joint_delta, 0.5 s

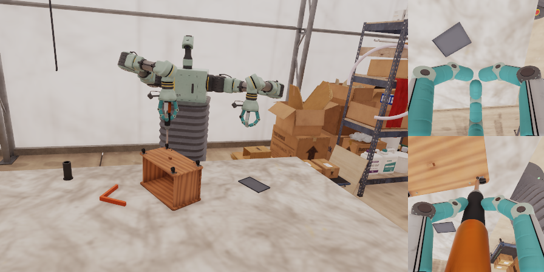R joints 111 13 -103 83 -100 98 33, 532 -16 341, 4 3 -100, -100 -7 -4, 22, tips 0 -21 144, 16 8 144, -16 10 144. L joints 89 73 -76 113 -130 128 -139, 407 402 299, 0 0 -100, -71 -70 0, 10, tips 0 13 132, 11 -6 133, -11 -7 133. Torso joints 407. Base. Camera 1869 270 705, -95 -7 -31, -9 99 6

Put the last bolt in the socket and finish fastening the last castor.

R484501497510491485516486t500526484i468482473m532481473 Lt500499500i500500499m500500500 B500500500
